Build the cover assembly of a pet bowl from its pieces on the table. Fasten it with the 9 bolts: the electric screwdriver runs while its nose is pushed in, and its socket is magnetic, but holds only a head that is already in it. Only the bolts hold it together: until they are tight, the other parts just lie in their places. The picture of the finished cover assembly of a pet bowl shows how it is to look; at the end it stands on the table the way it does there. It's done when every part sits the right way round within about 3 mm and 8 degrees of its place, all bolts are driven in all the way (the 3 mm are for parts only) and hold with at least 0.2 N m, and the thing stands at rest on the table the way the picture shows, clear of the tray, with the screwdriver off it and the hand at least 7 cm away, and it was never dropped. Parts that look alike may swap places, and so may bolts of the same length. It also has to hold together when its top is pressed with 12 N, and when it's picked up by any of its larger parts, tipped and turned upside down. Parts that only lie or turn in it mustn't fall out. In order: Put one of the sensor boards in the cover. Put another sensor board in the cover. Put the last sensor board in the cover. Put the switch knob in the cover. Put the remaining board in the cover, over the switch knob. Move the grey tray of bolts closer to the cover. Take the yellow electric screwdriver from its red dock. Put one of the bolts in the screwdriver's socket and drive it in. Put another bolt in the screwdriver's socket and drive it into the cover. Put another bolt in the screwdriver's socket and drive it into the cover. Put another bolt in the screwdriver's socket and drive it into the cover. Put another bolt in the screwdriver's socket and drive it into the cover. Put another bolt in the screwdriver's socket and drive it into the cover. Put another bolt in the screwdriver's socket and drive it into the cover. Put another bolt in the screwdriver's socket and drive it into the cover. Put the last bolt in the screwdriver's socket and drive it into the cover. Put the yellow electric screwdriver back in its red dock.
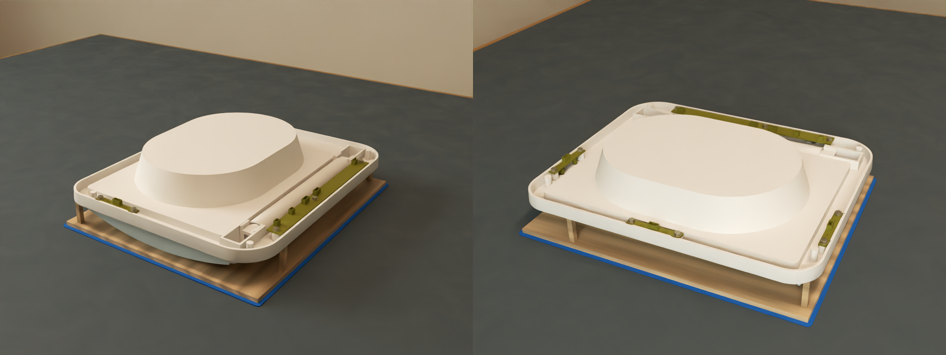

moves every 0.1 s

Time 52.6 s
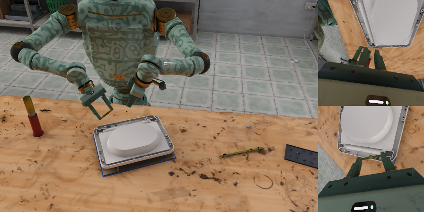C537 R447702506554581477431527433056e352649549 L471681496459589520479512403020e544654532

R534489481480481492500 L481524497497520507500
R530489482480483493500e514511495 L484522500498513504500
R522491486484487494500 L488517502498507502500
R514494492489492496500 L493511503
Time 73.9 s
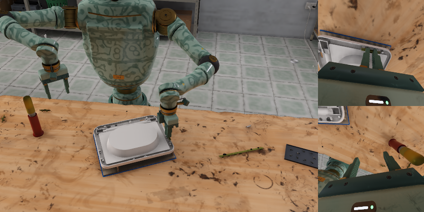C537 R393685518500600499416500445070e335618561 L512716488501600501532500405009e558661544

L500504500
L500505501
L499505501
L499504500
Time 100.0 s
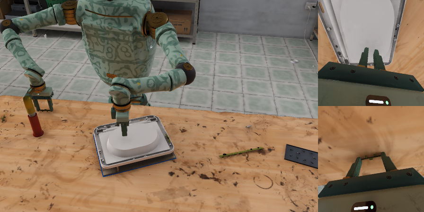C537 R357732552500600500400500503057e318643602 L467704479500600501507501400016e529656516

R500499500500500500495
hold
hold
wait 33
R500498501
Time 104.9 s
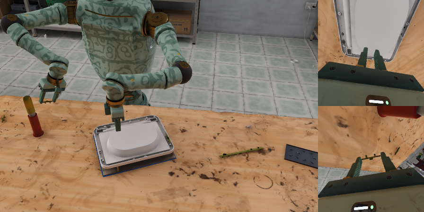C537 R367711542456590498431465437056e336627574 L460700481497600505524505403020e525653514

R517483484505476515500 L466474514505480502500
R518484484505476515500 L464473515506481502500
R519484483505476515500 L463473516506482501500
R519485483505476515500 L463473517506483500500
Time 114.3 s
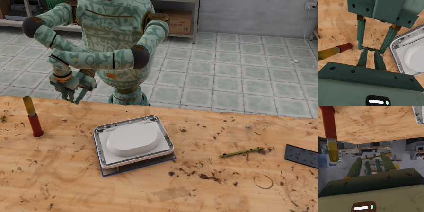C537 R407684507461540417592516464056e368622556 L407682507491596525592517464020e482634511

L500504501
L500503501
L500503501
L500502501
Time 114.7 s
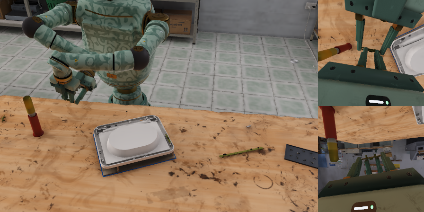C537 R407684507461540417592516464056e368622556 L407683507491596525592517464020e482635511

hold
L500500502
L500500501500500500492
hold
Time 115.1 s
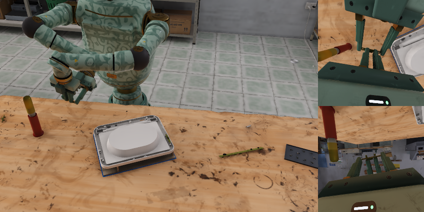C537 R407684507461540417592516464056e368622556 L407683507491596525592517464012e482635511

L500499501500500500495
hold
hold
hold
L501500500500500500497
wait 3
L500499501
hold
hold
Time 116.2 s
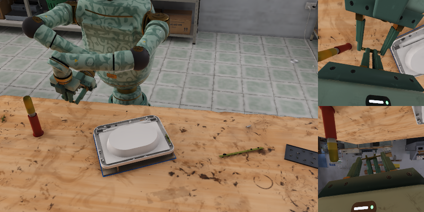C537 R407684507461540417592516464056e368622556 L407683507491596525592517464009e482635511

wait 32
R500500500500500500514
hold
hold
hold
hold
hold
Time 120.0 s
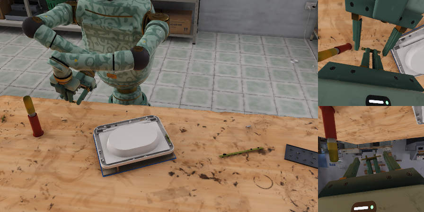C537 R407684507461540417592516464070e368622556 L407683508491596525592517464009e482635511

R501499502
R501498504
R503496508 L500500500
R505493513 L500501498
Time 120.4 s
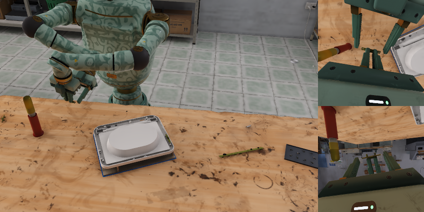C537 R407683510461540417592516464070e369622556 L407684507491596525592517464009e482635511

R502493517502502498500 L501504493499502501500
R494497520504505494500 L502507486498505502500
R480502521507509490500 L507511476497509503500
R467507521509513487500 L514514466495513504500
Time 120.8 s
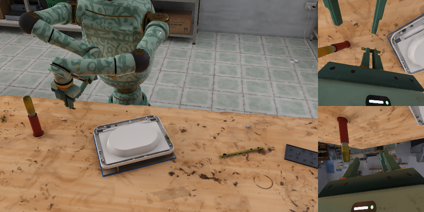C537 R402683518458551425590509456070e365618558 L409688499491597523587519454009e482638511

R457511518510515485500 L522516461493516504500
R452513515510515485500e446509527 L528515461492518503500
R450514513509514486500 L531514463492518502500
R450514511509513487500 L533515466492518501500
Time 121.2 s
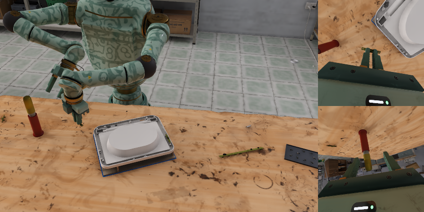C537 R381689525457570443579498438070e343621569 L422694482491599514571516431009e489644509

R450513510508512488500 L534515468492519500500
R450515509508511489500 L535518470492520499500
R450516507508511489500 L533522473492520498500
R452515507507511489500 L530526477493519497500
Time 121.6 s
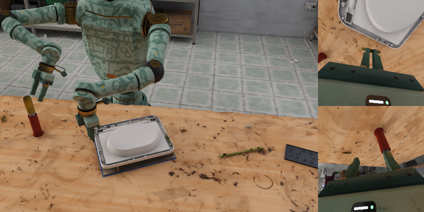C537 R359696528462583459566493425070e325627588 L436704469496600505547506412009e497649509

R453514506507511489500 L524528482494517497500
R454515505508511489500 L517526487496512497500
R454516505508511488500 L510520493498507498500
R455518505507511488500 L504512498
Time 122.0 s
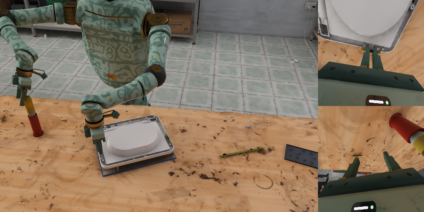C537 R338703530473593476551492414070e317631601 L443714464500600501532501405009e499655511

R456520505507511488500 L501506500499501500500
R458522505508511488500
R460523504508512488500
R461524504508513487500
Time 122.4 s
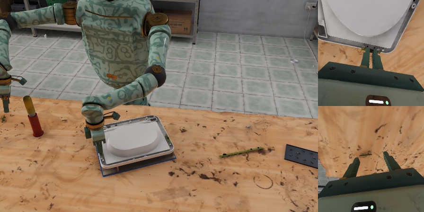C537 R320714532488599491534496406070e316635605 L443715464500600500532500405009e499656511

R467524504508512488500
R476525504506509491500e507512487
R486522504504506495500
R494515504
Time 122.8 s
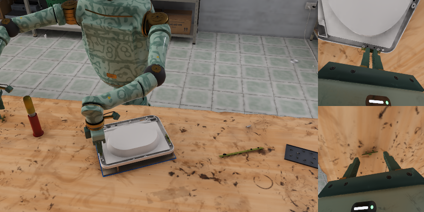C537 R311724534500600501522500402070e319641600 L443715464500600500532500405009e498655511

R499508502
hold
R500500500500500500500
R500499501
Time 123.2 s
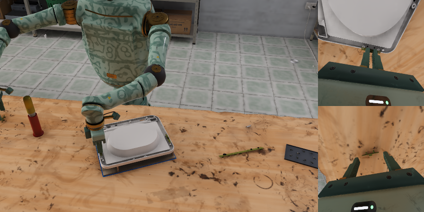C537 R310725534500600501522501402070e319642600 L443715464500600500532500405009e498655511

hold
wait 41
L500501500
L499503500
L499504500
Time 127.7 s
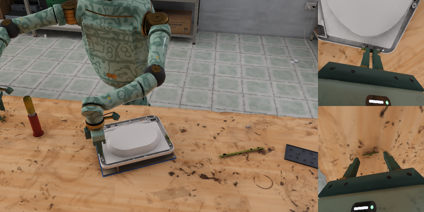C537 R310725534500600501522501402070e319642600 L443715464500600500532500405009e498656511

L500505500
L501505501
L501505501
hold
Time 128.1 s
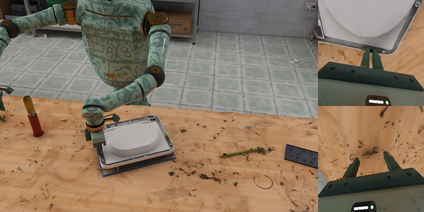C537 R310725534500600501522501402070e319642600 L443718464500600500532500405009e497657512

L500501500
hold
L500501500
hold
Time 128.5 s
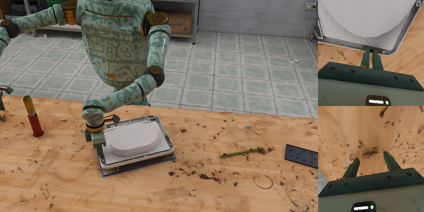C537 R310725534500600501522501402070e319642600 L443719464500600500532500405009e497657512

hold
L500500501
hold
L501501500
L501501500
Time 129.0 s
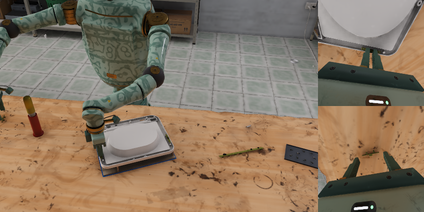C537 R310725534500600501522501402070e319642600 L443719464500600500532500405009e497657512

L500499500
hold
hold
L501499501
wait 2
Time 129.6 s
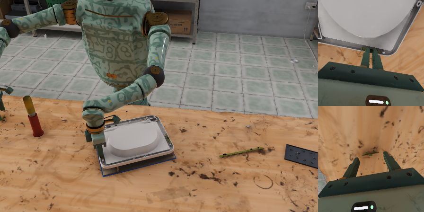C537 R310725534500600501522501402070e319642600 L443719464500600500532500405009e497657512

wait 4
L499500501
hold
L499500500
hold
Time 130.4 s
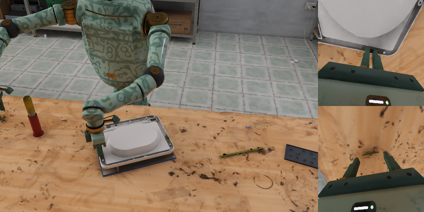C537 R310725534500600501522501402070e319642600 L443719464500600500532500405009e497657512

hold
L500499500
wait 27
L500500501500500500507
hold
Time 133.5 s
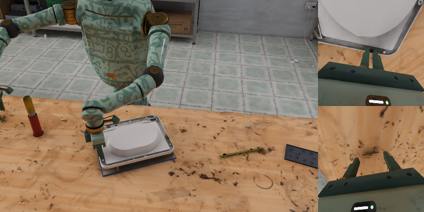C537 R310725534500600501522501402070e319642600 L442719464500600500532500405011e496657512

hold
L500499500
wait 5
L500498500
L500496500
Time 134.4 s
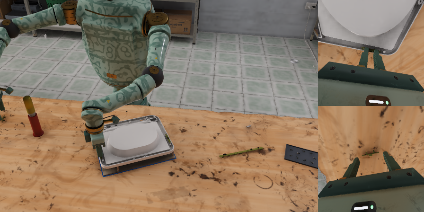C537 R310725534500600501522501402070e319642600 L442719464500600500532500405016e496657512

L500491501
L500487501
L500487500
L500490500
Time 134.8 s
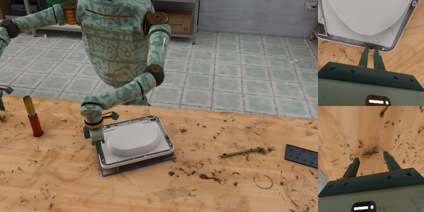C537 R310725534500600501522501402070e319642600 L442715464500600500532500405016e497655511

hold
L500498501
hold
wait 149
R500501501
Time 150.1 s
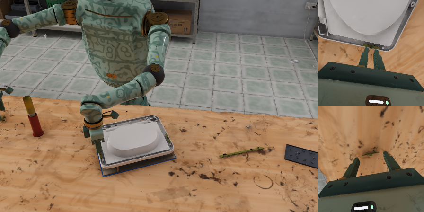C537 R310725534500600501522501402070e319642600 L442713464500600500532500405016e497655511

R500504501
R500507501
R500510501500501500500
R500511501
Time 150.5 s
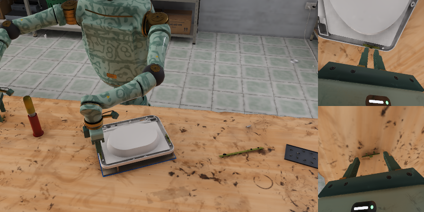C537 R310728534500600501521501402070e319644599 L442713464500600500532500405016e497655511

R501508501
R501504500
R501502500
R501502501
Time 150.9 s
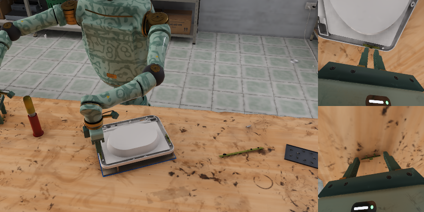C537 R310731534500600501521501402070e320645599 L442713464500600500532500405016e497655511

hold
hold
hold
R500500500500500500494
hold
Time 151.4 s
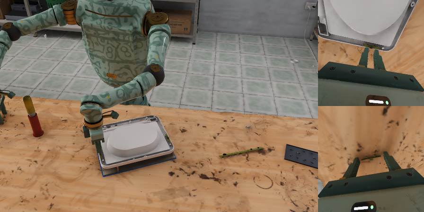C537 R311732534500600501521501402070e320646599 L442713464500600500532500405016e497655511

R500500500500500500494
hold
R501499501500500500494
hold
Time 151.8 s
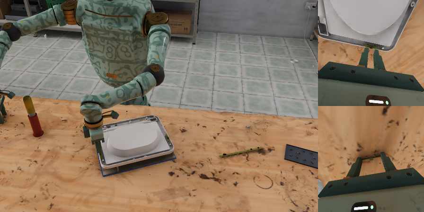C537 R311732534500600501521501402056e320646599 L442713464500600500532500405016e497655511

R500500500500500500496
hold
hold
R500499501
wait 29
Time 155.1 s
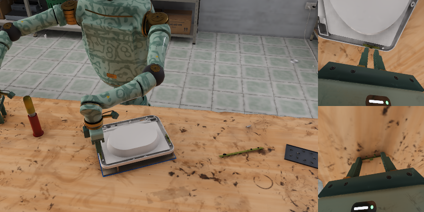C537 R311732534500600501521501402056e320646599 L442713464500600500532500405016e497655511

R501496500 L500496501
R501492501 L500492503501499500500
R504485503500498501500 L497484506502495500500
R510477506502496502500 L493476509502492499504
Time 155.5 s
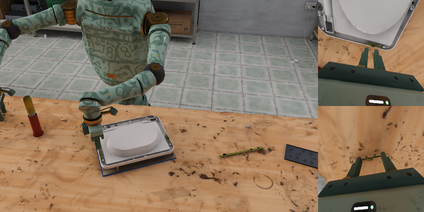C537 R312727535499600501523501403056e319644600 L441708466500600502536502407016e497653511

R519472509504492505500 L488468514503489499500
R527469511506489507500 L484465520504487500500
R533469512506487508500e499477500 L482464524505485500500
R537470511506486509500 L480465526506485499500
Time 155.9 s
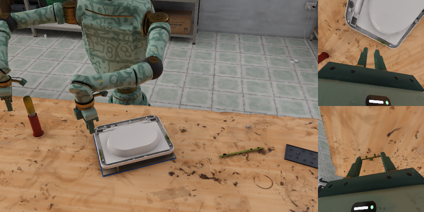C537 R324714539487599507538511408056e317635602 L434693474499600508555507417020e496645509

R540472508504486511500 L477466528505485499500
R542474505503486512500 L475468529505485500500
R543475501502486512500 L474470529506485500500
R544477497500486512500 L474472529506484499500
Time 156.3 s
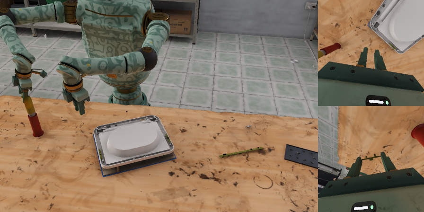C537 R342702541468595504554522419056e320627596 L422680487498599515572512432020e490635509

R544480494498487513500 L473477531506483499500
R544481493496487513500 L473482534506482500500
R545482491494486512500 L475489533506482500500
R546483489493486512500 L478496530505484500500
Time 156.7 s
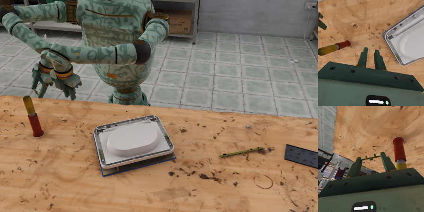C537 R362694537451586489565528429056e331619581 L411674500494597522588516455020e484628510

R546485485491485512500 L483504524504488500500
R547486481489485512500 L490511516503493500500
R546487479487485511500 L495512508502496501500
R546488476485484509500 L498509504
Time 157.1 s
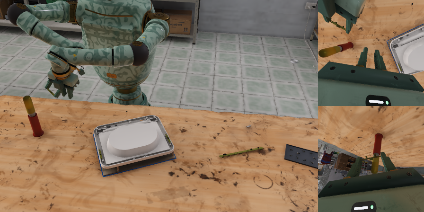C537 R380689529442574466573529439056e352612566 L407677506491596525592517465020e481630511

R545490473483482508500
R544491469481481507500
R539493467480481505500
R533495467480482503500 L500500500
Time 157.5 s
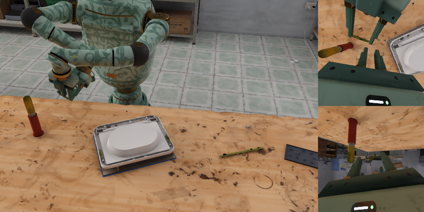C537 R401685514451551430587522455056e368613558 L407678507491596525592518465020e482631511

R524497474484485501500
R515498483489490501500
R507498491494494500500
hold
